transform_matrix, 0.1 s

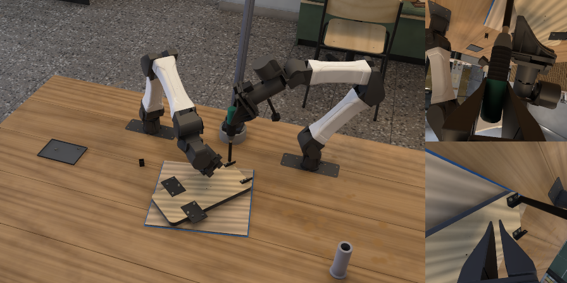R 237 -2 65, -35 45 -83, -65 53 55, 10. L 175 46 216, 35 -77 -53, 91 42 -1, 30. Camera 1355 363 1150, -73 -24 -64, -32 95 1
right matrix: -0.681 -0.645 -0.346 0.237 -0.725 0.526 0.445 -0.002 -0.105 0.554 -0.826 0.065; gripper: 0.010
left matrix: -0.225 0.909 0.351 0.175 0.481 0.417 -0.771 0.046 -0.847 -0.005 -0.531 0.216; gripper: 0.030

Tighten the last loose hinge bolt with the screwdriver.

right matrix: -0.681 -0.645 -0.347 0.237 -0.724 0.526 0.445 -0.002 -0.105 0.554 -0.826 0.065
left matrix: -0.225 0.909 0.351 0.175 0.480 0.417 -0.772 0.046 -0.848 -0.005 -0.530 0.214; gripper: 0.020
